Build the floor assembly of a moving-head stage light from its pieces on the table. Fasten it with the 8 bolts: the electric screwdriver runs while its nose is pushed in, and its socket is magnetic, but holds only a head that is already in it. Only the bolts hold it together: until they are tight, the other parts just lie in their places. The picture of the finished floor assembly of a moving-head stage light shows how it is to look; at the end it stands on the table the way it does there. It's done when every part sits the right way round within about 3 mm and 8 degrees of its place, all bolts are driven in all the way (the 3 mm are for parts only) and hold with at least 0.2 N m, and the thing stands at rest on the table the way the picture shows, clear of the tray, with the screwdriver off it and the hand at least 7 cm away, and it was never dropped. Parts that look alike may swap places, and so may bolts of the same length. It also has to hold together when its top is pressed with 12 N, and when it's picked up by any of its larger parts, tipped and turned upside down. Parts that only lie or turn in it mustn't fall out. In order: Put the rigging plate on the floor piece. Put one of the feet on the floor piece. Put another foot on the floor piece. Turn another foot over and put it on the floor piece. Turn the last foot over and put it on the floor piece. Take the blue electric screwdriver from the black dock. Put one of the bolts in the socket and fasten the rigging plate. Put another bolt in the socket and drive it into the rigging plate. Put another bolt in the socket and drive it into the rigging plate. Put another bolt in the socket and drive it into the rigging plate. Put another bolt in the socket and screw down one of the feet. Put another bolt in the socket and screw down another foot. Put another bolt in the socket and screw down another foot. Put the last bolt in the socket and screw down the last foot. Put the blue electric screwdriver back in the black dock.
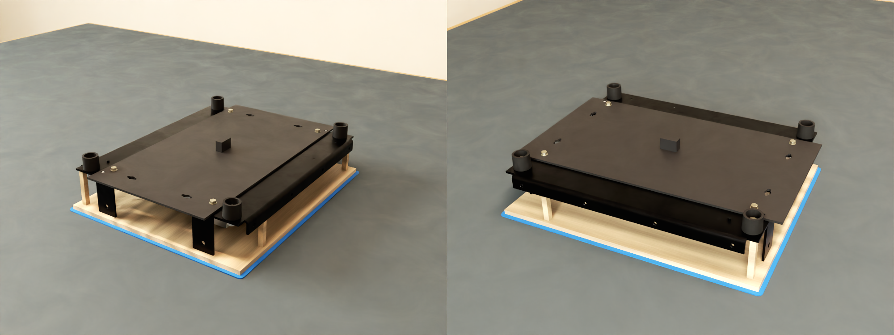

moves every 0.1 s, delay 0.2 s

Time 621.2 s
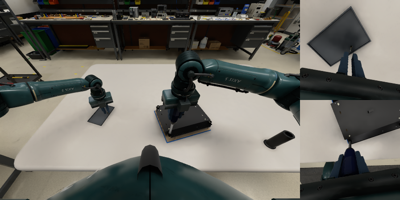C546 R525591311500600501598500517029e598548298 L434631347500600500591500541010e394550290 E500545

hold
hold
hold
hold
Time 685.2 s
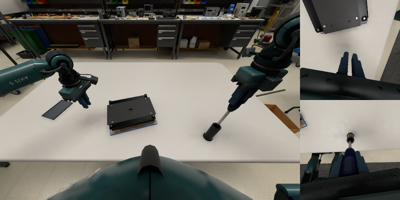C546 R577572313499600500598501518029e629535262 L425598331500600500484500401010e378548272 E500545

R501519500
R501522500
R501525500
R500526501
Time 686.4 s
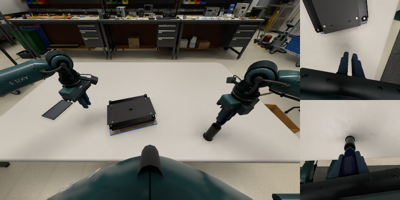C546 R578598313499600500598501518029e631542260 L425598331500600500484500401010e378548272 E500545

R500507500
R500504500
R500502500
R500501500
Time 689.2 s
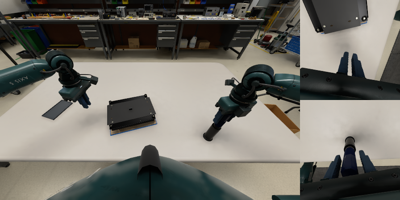C546 R578600313500600500598500518048e631543260 L425598331500600500484500401010e378548272 E500545

R501468500
R500471500
R499476500
R499483500
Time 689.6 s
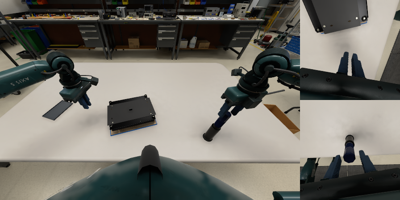C546 R578588313500600501598500518048e631540260 L425599331500600500484500401010e378548272 E500545

R500489500
R500495500
hold
hold
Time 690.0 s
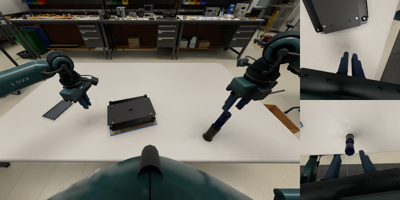C546 R578580313500600500598500518048e630538261 L425599331500600500484500401010e378548272 E500545

hold
hold
hold
hold
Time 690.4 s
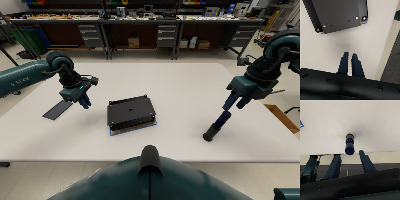C546 R578579313500600500598500518048e630538261 L425599331500600500484500401010e378548272 E500545

hold
hold
hold
hold
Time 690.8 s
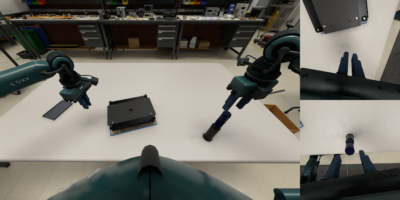C546 R578579313500600500598500518048e630538261 L425599331500600500484500401010e378548272 E500545

done
